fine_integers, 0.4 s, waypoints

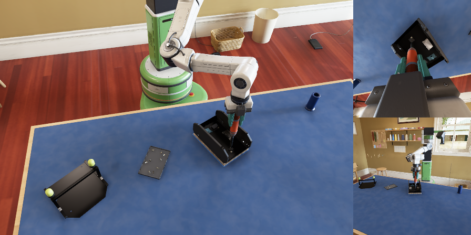R 899 -132 939, 6 -1 -100, -36 -93 -2, 30. Base. Camera 1461 -676 1819, -59 29 -75, 45 90 0
89894,-13233,93922,-30836,5672,-913,2979,0,0,0

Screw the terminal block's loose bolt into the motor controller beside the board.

89860,-13358,93687,-30843,5666,-923,0,12,-2,0
